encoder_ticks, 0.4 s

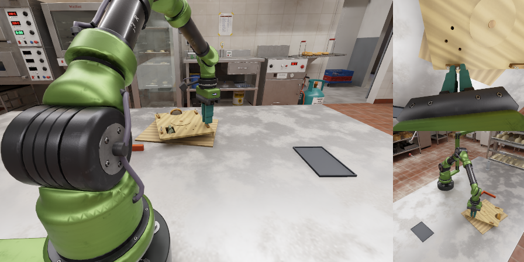R joints 9 44 -18 81 -4 67 17, 471 -181 58, 0 0 -100, 91 41 0, 11. Camera -174 -122 314, 90 -2 -43, -3 -100 -1
2154,2547,1843,2972,2008,2809,2242,11

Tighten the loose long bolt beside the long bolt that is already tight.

2211,2542,1939,2963,1925,2805,1899,11
